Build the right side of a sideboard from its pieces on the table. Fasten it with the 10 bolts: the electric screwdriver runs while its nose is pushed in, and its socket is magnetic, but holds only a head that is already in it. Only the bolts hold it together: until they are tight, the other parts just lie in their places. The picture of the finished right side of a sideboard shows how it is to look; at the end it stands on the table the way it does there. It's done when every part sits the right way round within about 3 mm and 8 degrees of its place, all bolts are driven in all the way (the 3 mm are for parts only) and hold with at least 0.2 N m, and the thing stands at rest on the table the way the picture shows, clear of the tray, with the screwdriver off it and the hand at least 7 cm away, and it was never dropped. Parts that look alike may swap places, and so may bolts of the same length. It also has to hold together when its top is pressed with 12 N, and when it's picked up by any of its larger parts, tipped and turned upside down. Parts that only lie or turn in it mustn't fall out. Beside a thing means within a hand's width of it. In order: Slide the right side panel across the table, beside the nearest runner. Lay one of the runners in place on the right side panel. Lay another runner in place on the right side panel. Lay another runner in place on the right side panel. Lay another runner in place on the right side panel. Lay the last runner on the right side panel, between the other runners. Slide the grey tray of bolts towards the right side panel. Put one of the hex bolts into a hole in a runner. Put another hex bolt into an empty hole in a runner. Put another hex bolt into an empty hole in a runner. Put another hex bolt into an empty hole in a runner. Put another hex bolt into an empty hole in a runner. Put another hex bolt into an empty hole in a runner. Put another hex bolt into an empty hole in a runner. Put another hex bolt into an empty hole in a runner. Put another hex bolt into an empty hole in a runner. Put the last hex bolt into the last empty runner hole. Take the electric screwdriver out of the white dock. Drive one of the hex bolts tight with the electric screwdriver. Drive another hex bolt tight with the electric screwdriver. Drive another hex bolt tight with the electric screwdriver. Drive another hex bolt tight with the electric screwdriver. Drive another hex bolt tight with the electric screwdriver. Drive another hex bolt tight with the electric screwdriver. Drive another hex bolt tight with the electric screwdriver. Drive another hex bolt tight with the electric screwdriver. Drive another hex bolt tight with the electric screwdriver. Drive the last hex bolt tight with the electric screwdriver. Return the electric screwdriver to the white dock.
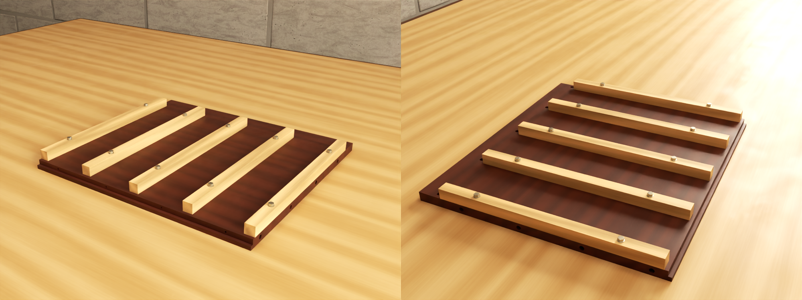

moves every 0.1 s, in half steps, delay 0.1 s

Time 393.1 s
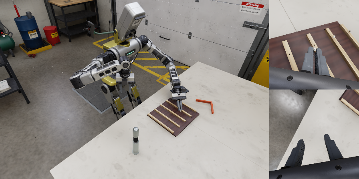C539 R488676464500600500600500499044e421645453 L590736477510561421401499487006e578695591

L498506499500500500500
hold
hold
L502500501
hold
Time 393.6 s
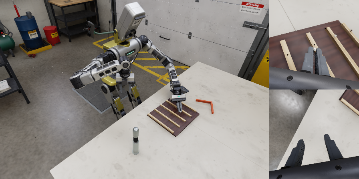C539 R488676464500600500600500499044e421645453 L590737476509560421401499487006e578696591

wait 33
L499500497
L501502484
L500504467
L502510465
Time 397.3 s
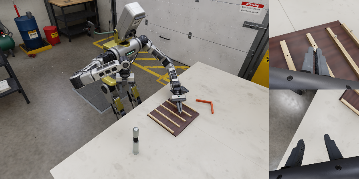C539 R488676464500600500600500499044e421645453 L590737475509560421401499487006e577695590

L502514475
L502512487
hold
hold
